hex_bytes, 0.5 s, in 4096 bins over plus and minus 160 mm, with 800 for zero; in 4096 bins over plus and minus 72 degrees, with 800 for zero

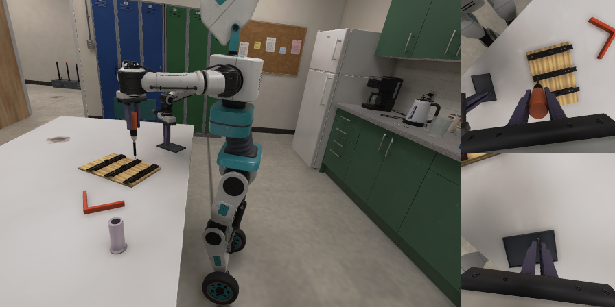R -329 544 1339, 0 100 -1, -70 1 72, 10. L -421 375 1082, -1 100 1, -46 0 -89, 35. Base. Camera 578, 4 40 92, 99 -11 0

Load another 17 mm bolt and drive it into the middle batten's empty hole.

7FE804852800800800EBF8027FA830800800800CD8800800800
